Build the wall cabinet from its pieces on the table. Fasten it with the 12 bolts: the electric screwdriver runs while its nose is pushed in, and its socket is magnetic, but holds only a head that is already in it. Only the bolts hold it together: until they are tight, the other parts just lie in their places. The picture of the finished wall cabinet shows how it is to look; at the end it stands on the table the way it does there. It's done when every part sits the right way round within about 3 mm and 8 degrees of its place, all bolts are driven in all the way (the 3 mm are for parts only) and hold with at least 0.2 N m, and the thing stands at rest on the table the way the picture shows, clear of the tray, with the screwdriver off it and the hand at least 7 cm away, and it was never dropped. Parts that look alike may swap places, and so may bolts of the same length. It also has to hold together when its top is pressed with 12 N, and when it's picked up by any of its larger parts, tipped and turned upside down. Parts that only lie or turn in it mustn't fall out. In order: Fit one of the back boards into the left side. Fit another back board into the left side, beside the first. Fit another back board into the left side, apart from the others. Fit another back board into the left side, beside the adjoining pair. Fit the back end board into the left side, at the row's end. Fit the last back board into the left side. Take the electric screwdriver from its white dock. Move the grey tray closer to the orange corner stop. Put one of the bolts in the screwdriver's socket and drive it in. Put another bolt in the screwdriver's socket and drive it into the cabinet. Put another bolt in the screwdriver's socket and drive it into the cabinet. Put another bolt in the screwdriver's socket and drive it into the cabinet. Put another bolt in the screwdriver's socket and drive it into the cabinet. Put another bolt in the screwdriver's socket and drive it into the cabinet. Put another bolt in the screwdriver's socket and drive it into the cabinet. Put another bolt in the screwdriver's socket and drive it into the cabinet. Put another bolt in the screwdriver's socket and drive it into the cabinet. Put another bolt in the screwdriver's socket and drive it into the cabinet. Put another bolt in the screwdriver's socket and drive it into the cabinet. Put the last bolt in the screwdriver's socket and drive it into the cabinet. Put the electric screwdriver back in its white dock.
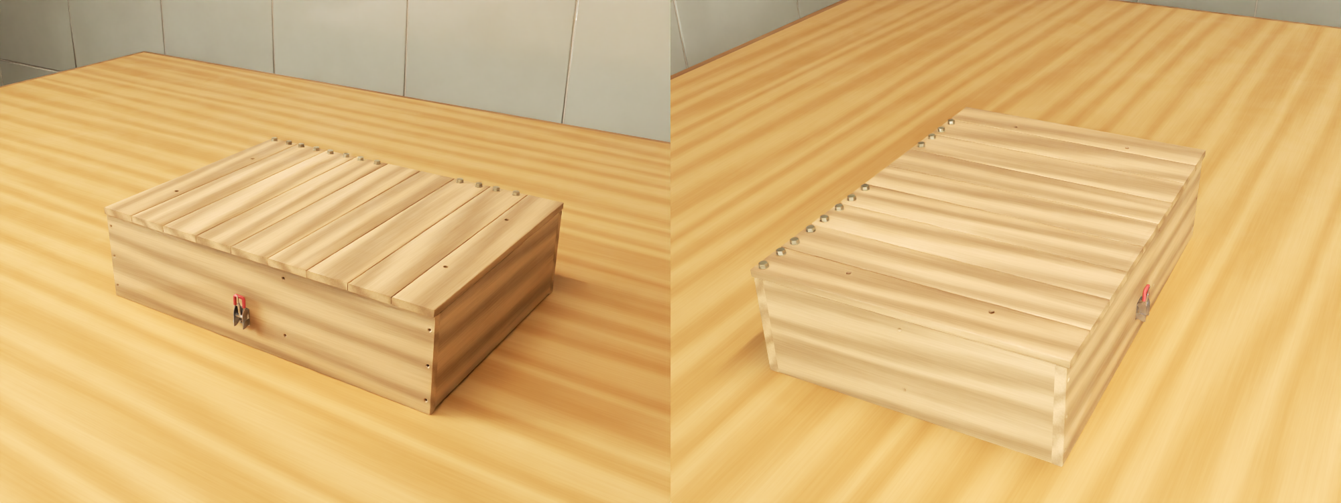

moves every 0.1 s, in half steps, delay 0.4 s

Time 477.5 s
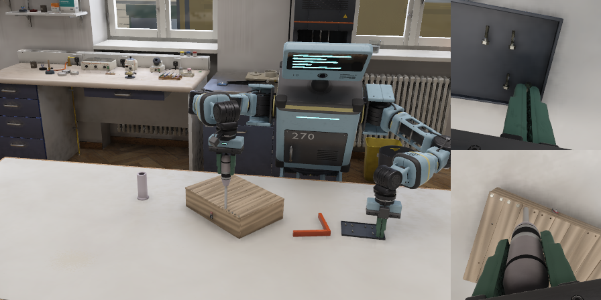C522 R504672617500600500403500526033e481631689 L639726605498600494597500474002e704665650

hold
hold
L499498498
L499492498
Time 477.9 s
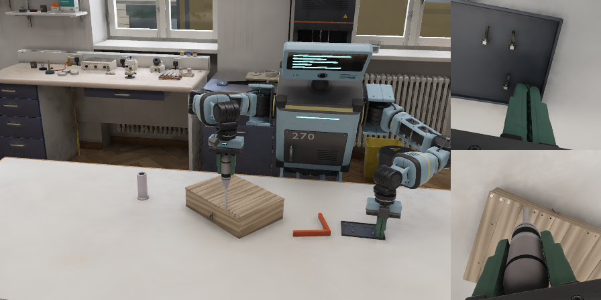C522 R504673617500600500403500526033e481631689 L639726605498600494597500474002e704665650

R501510502 L496480499502494506500
L490466501506488513500
L470464504510480522500
L443468510513470532500e498498499
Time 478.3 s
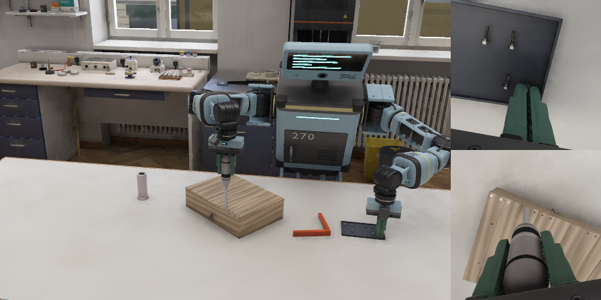C522 R504673617500600500403500526033e481631689 L639726605498600494597500474002e704665650

R502510499 L416476517518462536500
L396480523523460537500
L388482523526462534500
R501510502 L389476520526464532500
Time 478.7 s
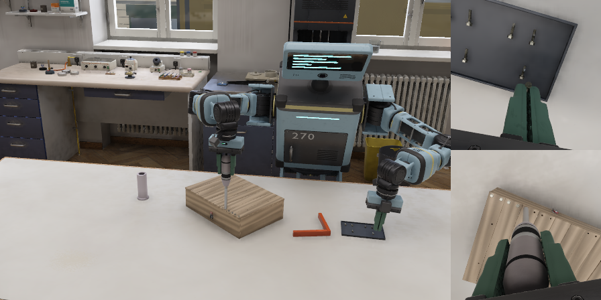C522 R504673617500600499403500526033e481631689 L634719605486599498598513486002e705663650

L390476522527464530500
L390476522531464529500
R500510500 L392478522532464526500
L390478522534466524500
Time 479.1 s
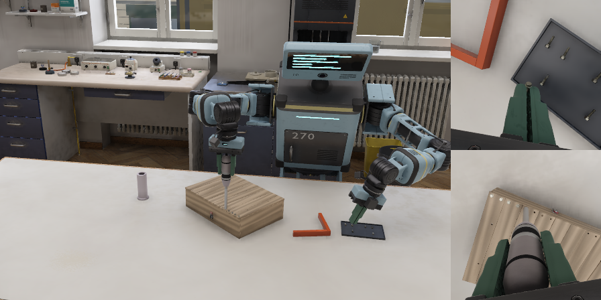C522 R504673617500600499403500526033e481631689 L612715610461592507591537518002e699667648

L390478524534468519500e441516489
L390478524536470517500
L392478524536470517500
L394476523537470515500
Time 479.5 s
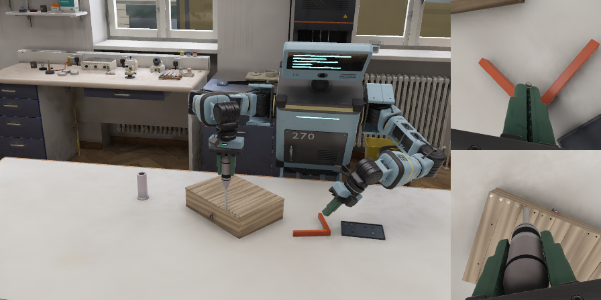C522 R504673617500600499403500526033e481631689 L588710615441579514573546551002e689672646

L395476525539472512500
L393476526538474510500
L403482523538476508500
L420490518537478506500
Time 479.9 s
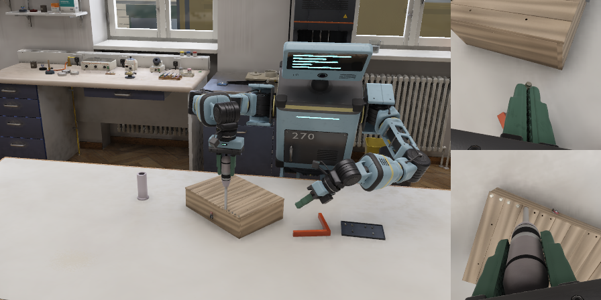C522 R504673617500600499403500526033e481631689 L565705621428567519553536577002e675676644

L446504509532480504500
L469518502523486502500
R501508502502502499500 L487522499513492501500
L496516499
